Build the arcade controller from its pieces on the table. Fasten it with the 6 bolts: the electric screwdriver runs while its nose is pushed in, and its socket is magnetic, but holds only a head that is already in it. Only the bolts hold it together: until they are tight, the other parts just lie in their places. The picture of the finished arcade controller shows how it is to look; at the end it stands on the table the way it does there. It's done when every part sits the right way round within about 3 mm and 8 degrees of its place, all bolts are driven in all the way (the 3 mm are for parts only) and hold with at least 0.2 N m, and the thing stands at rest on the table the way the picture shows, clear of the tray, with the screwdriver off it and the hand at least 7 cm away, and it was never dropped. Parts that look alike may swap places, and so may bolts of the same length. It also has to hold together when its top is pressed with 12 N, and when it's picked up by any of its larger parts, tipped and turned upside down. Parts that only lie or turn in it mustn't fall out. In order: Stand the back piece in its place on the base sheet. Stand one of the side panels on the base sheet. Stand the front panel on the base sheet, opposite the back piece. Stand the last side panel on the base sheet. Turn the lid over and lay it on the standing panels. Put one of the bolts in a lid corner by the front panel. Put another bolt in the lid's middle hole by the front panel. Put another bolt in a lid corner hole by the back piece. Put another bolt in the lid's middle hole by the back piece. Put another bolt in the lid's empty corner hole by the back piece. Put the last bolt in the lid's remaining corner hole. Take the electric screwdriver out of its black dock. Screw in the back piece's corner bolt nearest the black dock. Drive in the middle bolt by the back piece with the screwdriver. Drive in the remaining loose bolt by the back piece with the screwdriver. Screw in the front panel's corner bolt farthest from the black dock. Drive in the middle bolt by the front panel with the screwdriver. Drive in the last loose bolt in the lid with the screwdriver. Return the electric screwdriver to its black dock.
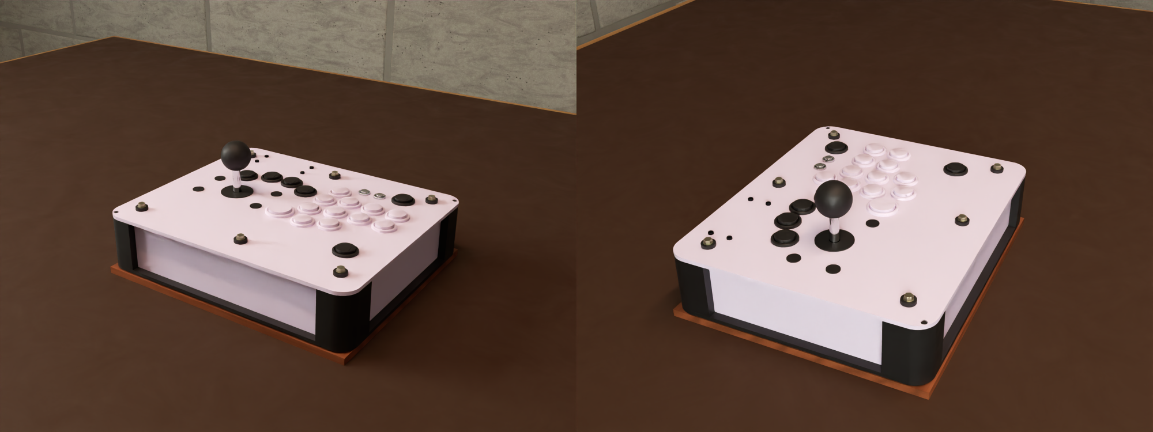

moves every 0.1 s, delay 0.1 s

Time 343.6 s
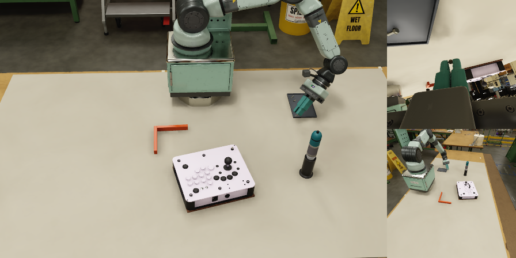C545 R594779555445573461542484411006e583672609

R462490470496520484500
R462491472495520484500
R461491474495520485500
R459490472495522484500
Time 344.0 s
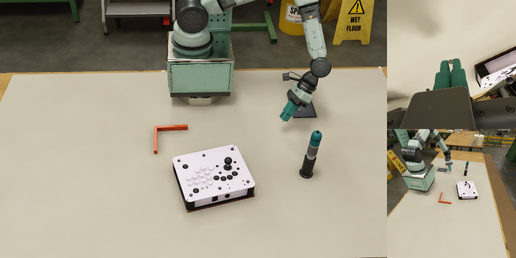C545 R580775544452582470515473405006e580662603

R459491472494523483500
R458492472493524483500
R456493473493524483500
R456494474493524483500
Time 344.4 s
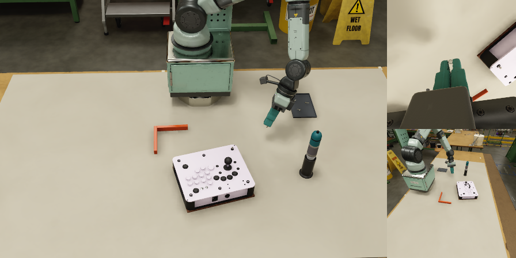C545 R561771531465591477471466410006e570648586

R455494475493525483500
R456494476493526483500
R455494475492526483500
R457494476492525484500
